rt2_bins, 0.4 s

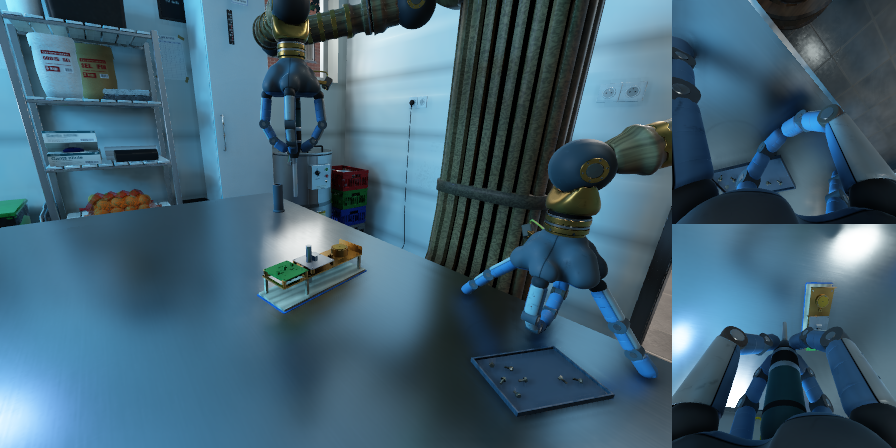R 582 -132 289, 0 1 -100, 58 82 1, 27, tips 0 -22 176, 23 1 175, 0 24 177, -24 0 176. L 374 365 3, 0 0 -100, -100 -2 0, 0, tips 0 10 163, 140 0 163, 0 -9 163, -138 0 165. Base. Camera 945 519 345, -57 -76 -32, -80 60 1

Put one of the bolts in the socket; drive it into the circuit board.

0 128 128 128 128 128 128 239 128 128 128 128 128 128 128 128 128 128 128 128 128 128 128 128 128 128 255 128 128 128 125 128 129 128 128 127 129 128 128 128 128 128
